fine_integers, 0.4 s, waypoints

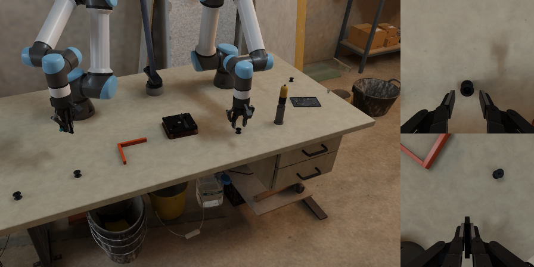R 391 -485 911, 0 -1 -100, 60 -80 0, 8. L 531 244 816, -1 0 -100, -9 -100 0, 45. Camera 1672 -469 1715, -74 33 -59, 40 91 1
39140,-48515,91053,29743,9952,-108,810,53115,24388,81566,-31343,1338,159,4451

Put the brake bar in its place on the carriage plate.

39008,-38874,91050,26985,16135,-106,0,53125,24381,81575,-31350,1337,148,4451
